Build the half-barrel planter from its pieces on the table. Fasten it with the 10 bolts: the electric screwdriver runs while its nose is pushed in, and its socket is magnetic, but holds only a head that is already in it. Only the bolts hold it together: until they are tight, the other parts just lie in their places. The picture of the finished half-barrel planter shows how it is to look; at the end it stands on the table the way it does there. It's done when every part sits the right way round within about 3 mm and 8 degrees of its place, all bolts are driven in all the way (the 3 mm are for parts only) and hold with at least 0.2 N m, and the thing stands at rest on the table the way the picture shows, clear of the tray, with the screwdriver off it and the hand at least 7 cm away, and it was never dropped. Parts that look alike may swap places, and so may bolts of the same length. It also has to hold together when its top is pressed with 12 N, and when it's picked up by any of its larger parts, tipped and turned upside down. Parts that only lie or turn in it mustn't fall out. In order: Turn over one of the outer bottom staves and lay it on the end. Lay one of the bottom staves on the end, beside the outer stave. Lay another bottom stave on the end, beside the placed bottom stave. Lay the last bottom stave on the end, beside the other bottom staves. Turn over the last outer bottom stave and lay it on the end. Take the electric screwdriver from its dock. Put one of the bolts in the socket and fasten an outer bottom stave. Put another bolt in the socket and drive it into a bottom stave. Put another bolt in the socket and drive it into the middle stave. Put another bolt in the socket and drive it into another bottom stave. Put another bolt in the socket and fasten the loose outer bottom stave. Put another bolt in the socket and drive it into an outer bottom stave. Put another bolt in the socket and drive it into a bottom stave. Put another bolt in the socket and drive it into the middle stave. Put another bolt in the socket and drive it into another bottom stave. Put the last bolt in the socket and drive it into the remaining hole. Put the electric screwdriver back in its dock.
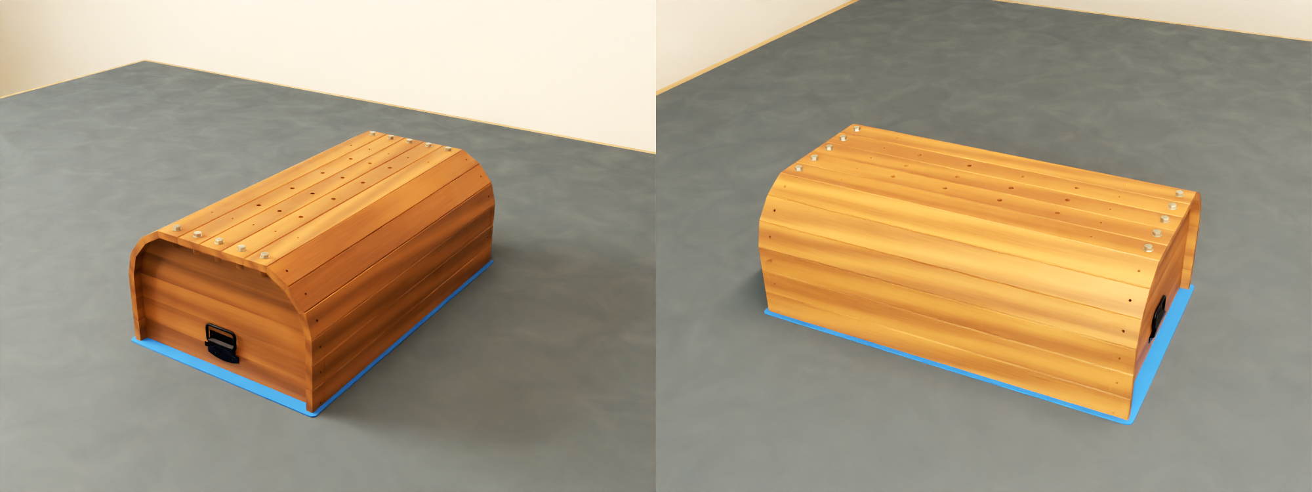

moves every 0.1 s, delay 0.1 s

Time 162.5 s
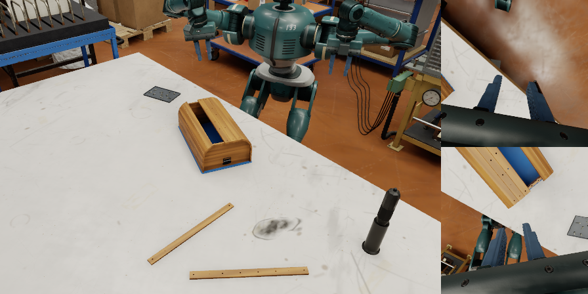C536 R487635576516599498402517513027e451606642 L605635546500600500596500471040e668610576

B505539442
B505540440
B506541439
B506541439
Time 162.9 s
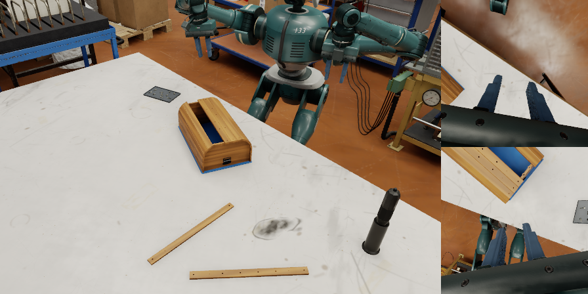C536 R487635583516599495406517530027e463606654 L598635533500600500589500455040e665610552

B506541439
B505542438
B505542438
B505542438
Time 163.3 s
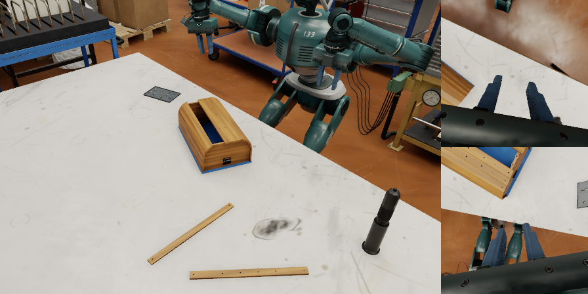C536 R488635589515599493412517544027e477606664 L590635523500600500581500441040e658610528

B506542438
B506542438
B506541439
B505540440
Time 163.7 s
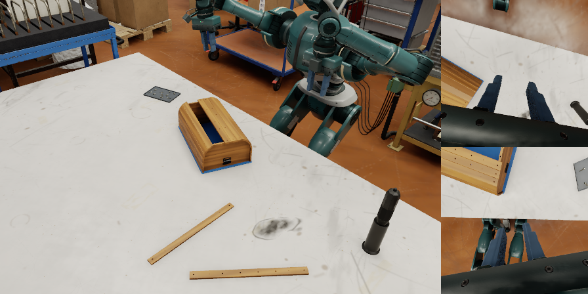C536 R491635597513599490423516561027e494606672 L577635511500600500567500426040e647610505

B505540441
B505539442
B505538443
B505537445
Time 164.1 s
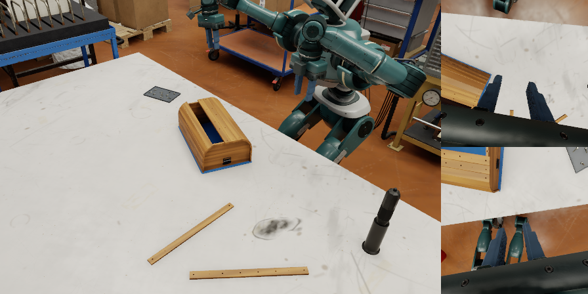C536 R495635603511599488434516573027e511606677 L565635504500600500554500416040e633610486

B504537446
B504536448
B504534450
B504532452
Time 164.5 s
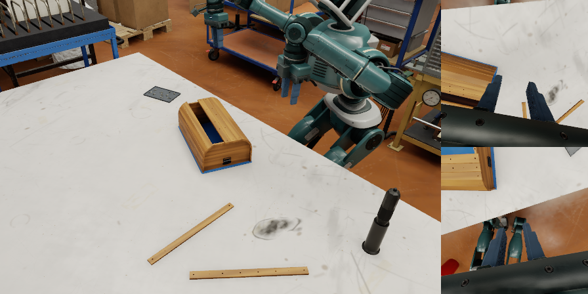C536 R499635608510599487445516582027e527606678 L555635500500600500542500409040e617610471

B504531454
B503529456
B503528459
B503526462
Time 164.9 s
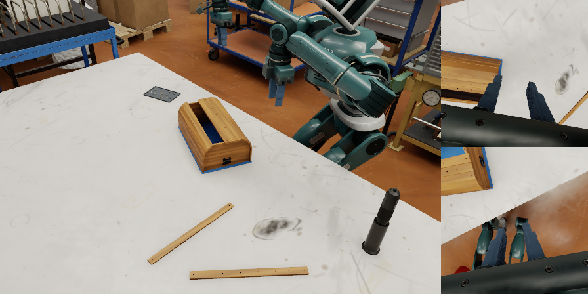C536 R503635612508599485458516589027e540606678 L543635497500600500527500404040e601610460

B503525464
B502523466
B502521469
B502518473
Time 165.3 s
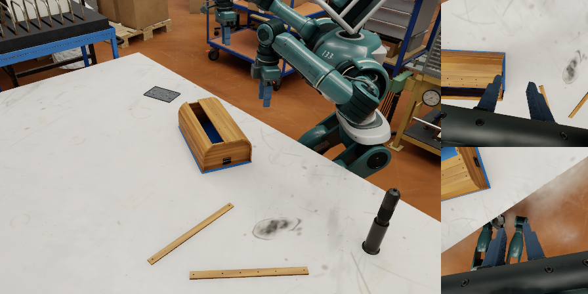C536 R507635614506599485467516593027e551606676 L534635496500600500517500402040e588610452

B502516476
B501514479
B501513482
B501510485
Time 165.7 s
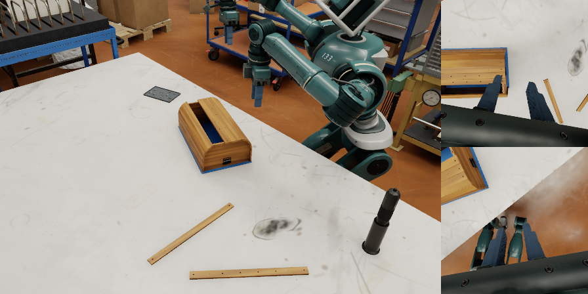C536 R509635616505599484473516595027e558606674 L529635496500600500511500401040e579610449

B501508488
B500506491
B500504495
hold
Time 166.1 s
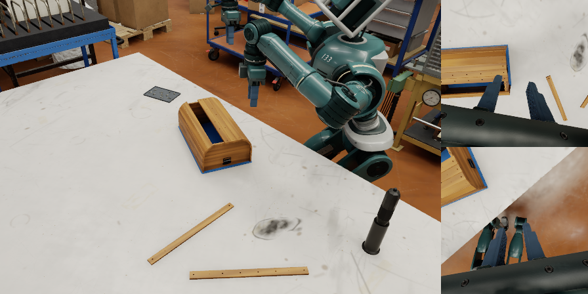C536 R511635616504599484477517596027e561606673 L526635496500600500508500400040e574610447

hold
hold
hold
hold
hold
